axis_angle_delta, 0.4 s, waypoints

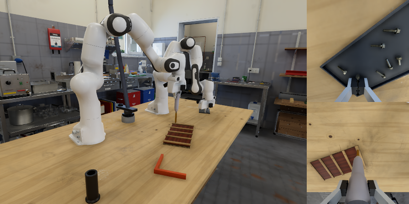R 330 136 220, 0 0 -100, 0 100 0, 35. L 379 613 15, 0 0 -100, 25 97 0, 3. Camera 904 -931 464, -57 79 -23, 81 59 2

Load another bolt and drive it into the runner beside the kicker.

right position: 0.1 0.0 -0.3; rotation: 0.98 0.13 0.15 0.1; gripper: 2.5
left rotation: 0.42 -0.50 0.75 0.1; gripper: 0.8
